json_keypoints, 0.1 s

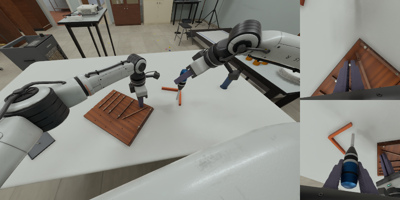R 461 -299 185, 51 18 -84, -33 94 0, 37. L 496 -98 31, 1 0 -100, -100 3 -1, 6. Base. Head -20 50. Camera 142 -26 497, 60 -22 -77, -34 -94 0
{"right": {"points": [399.0, -320.8, 286.1, 470.2, -326.3, 185.4, 451.3, -272.2, 185.4]}, "left": {"points": [495.5, -98.3, 151.2, 483.3, -97.8, 31.1, 509.3, -98.4, 31.3]}, "base": [0.0, 0.0, 0.000], "head": [-0.348, 0.874]}

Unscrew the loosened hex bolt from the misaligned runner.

{"right": {"points": [398.8, -320.7, 287.3, 468.4, -321.6, 186.7, 452.8, -276.9, 186.7]}, "left": {"points": [495.6, -98.3, 150.2, 475.8, -99.2, 30.1, 516.8, -97.0, 30.3]}, "base": [0.0, 0.1, 0.000]}
